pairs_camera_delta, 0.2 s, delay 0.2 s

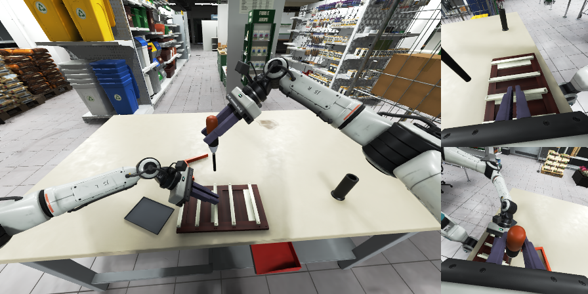R -41 -36 463, -74 62 26, -24 -60 76, 35. L -21 193 550, 75 50 43, 4 62 -79, 8. Base. Head -4 38. Camera 532, 0 -79 -61

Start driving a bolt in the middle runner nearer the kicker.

R: position x=+0 y=-2 z=-1 rotation rx=+0.0 ry=-0.1 rz=+0.0 grip=-10 | L: position x=-2 y=+0 z=-1 rotation rx=-0.3 ry=-0.3 rz=+0.5 grip=+1 | base forward=+0 left=+0 turn_left=+0.0 | head pan=-0.1 tilt=+0.0
